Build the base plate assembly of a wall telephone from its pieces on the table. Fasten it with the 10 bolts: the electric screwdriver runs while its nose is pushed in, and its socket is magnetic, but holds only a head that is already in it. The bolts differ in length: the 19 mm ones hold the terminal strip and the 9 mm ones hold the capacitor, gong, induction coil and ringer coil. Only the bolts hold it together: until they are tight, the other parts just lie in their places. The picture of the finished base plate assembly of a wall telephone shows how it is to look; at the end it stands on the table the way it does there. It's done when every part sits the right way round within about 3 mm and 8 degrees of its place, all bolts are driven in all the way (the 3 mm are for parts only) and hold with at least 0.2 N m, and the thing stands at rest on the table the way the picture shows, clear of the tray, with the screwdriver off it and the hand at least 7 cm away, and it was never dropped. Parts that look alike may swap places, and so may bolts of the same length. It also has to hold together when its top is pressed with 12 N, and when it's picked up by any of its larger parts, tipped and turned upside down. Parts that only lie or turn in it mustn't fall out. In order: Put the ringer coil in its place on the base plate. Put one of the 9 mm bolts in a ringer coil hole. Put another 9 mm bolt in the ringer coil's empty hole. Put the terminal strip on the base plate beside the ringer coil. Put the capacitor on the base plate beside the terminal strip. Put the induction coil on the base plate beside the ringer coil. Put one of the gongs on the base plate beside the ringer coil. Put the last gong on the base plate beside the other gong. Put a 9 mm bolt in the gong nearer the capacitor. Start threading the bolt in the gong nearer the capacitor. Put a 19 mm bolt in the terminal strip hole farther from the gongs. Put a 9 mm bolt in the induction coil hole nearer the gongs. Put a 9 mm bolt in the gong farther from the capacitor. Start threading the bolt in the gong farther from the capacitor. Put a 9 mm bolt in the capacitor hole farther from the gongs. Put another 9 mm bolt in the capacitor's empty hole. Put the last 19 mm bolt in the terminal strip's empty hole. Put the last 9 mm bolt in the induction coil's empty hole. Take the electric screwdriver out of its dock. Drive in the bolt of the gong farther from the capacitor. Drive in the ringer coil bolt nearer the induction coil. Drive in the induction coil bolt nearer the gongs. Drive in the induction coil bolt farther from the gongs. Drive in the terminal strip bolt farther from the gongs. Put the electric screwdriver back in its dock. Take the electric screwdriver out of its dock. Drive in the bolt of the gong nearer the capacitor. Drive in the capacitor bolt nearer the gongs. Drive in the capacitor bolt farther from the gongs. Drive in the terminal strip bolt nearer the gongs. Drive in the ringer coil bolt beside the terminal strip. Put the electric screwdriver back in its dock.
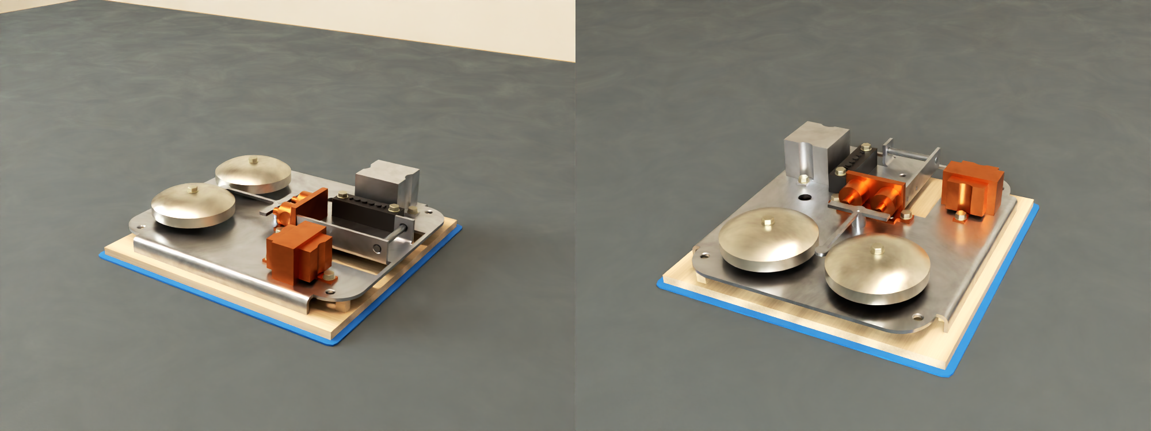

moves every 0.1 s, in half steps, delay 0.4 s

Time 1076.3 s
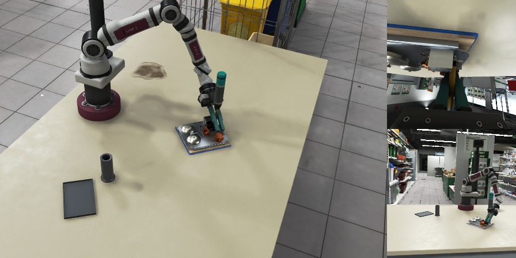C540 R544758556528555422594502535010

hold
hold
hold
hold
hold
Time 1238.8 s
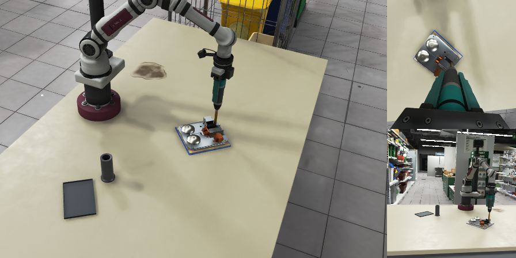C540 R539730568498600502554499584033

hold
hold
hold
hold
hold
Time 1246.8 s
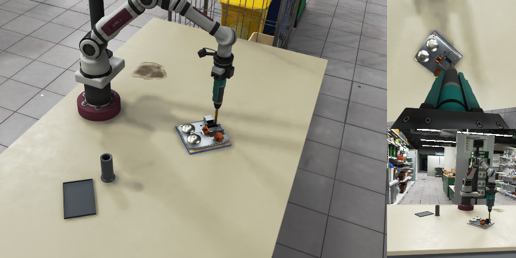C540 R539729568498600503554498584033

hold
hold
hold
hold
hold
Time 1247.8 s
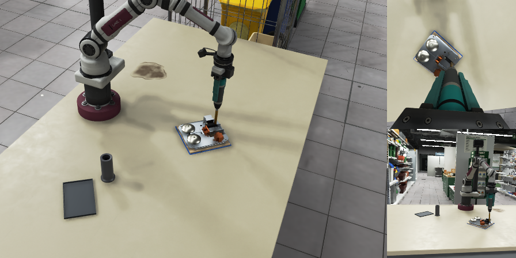C540 R539729568498600503554498584033

R497500499
hold
R499502498
hold
hold
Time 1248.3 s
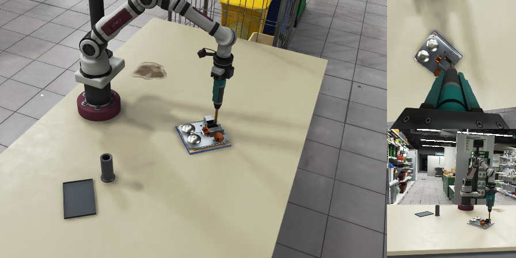C540 R539729568499600504554498584033

hold
hold
hold
hold
hold
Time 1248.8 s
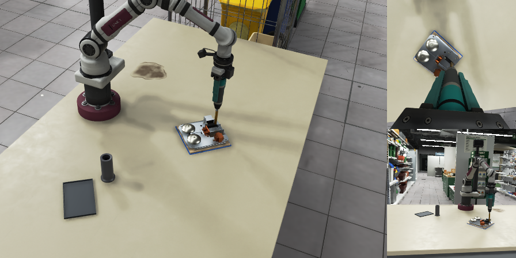C540 R539729568499600504554498584033

hold
hold
hold
hold
hold
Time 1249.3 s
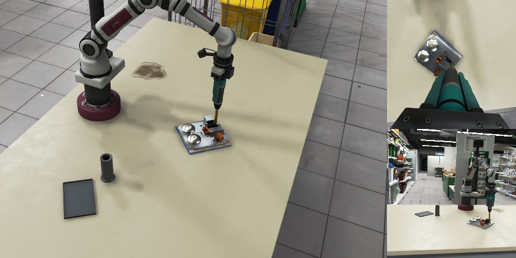C540 R539729568499600504554498584033

hold
hold
hold
hold
hold
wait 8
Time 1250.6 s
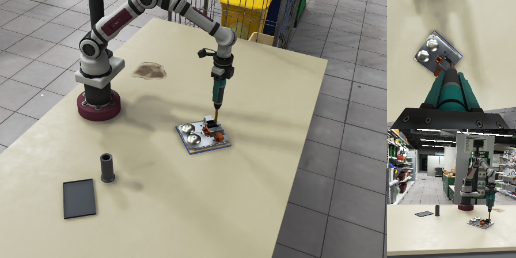C540 R539729568499600504554498584033

hold
hold
hold
hold
hold
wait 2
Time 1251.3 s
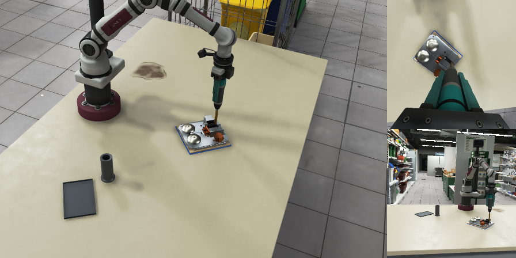C540 R539729568499600504554498584033

hold
hold
hold
hold
hold
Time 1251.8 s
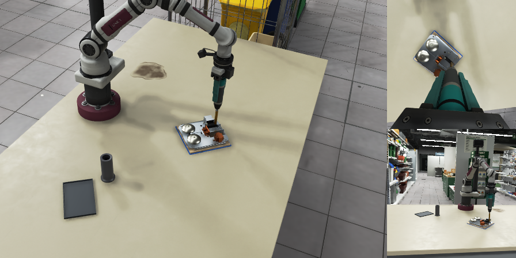C540 R539729568499600504554498584033

hold
hold
hold
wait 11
R500502500
R500502500501500502500
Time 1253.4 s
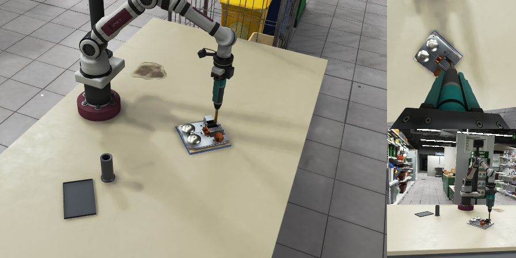C540 R539729568499600504554498584033

R501502502501500502500
R499502503499500503500
R500502504500500504500
hold
R499502503
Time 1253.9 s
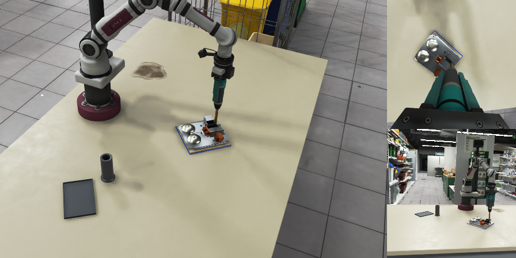C540 R539729568498600503554498584033

hold
hold
hold
hold
hold
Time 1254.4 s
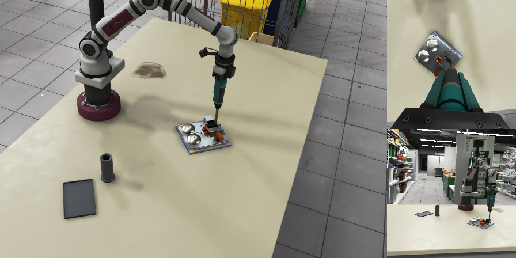C540 R540729568497600502554500584033

hold
hold
hold
hold
hold
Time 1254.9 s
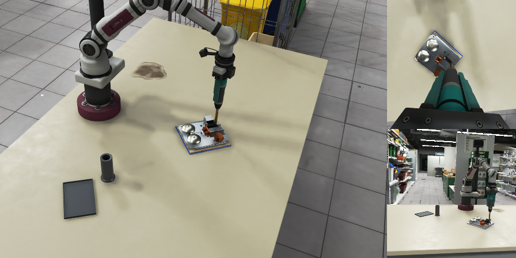C540 R540729568497600502554500584033

hold
hold
hold
hold
hold
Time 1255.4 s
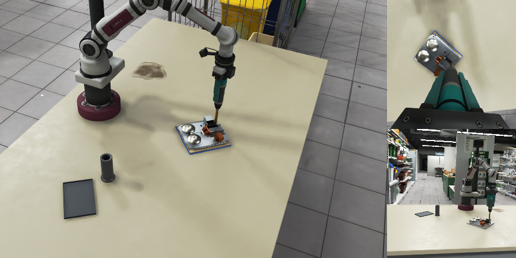C540 R540729568497600502554500584033

hold
hold
hold
R498502501
R500502500
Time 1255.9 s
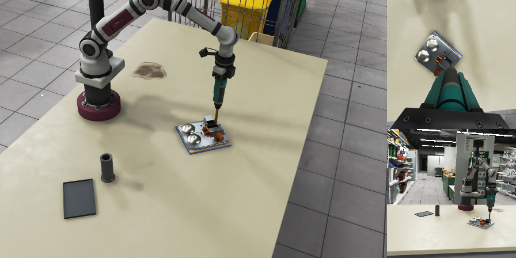C540 R540729568497600502554500584033

hold
R500504500
hold
R498502501
hold
hold
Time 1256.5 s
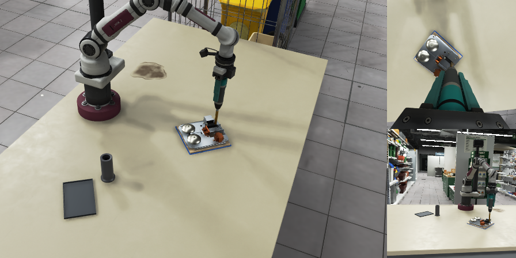C540 R540729568496600503554500584033

hold
hold
hold
hold
hold
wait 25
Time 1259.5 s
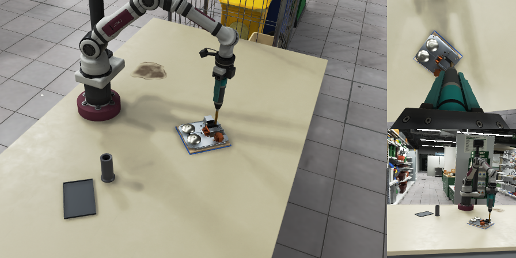C540 R540730568497600503554500584033

hold
hold
hold
hold
hold
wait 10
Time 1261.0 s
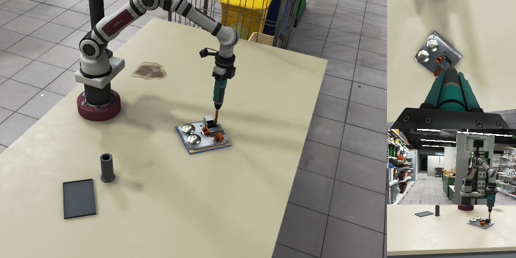C540 R540730568497600503554500584033

hold
hold
hold
hold
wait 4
R498504501501500502515
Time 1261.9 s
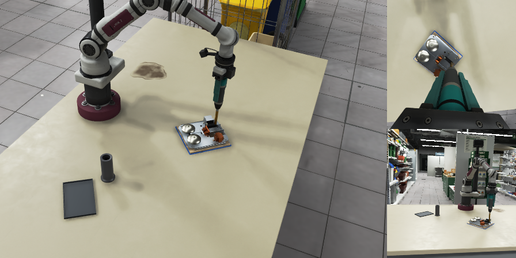C540 R540730568496600503554500584033

R498504501501500502513
hold
hold
hold
hold
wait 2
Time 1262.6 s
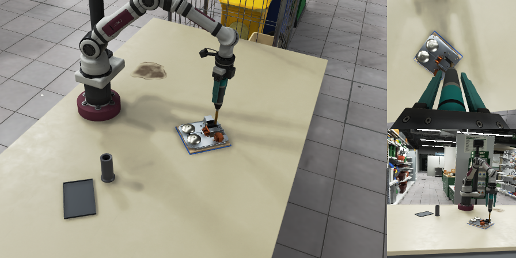C540 R539730568496600503554500584046

hold
hold
hold
hold
hold
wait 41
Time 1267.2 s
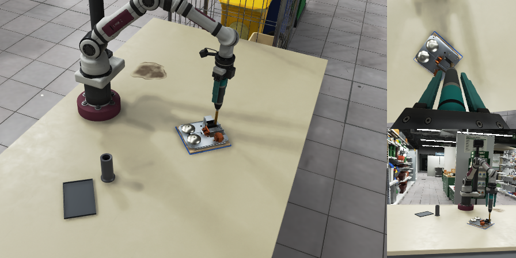C540 R539730568496600503554500584046

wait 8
R502500499
R501498497
R499496498
R500494500
hold
hold
hold
hold
hold
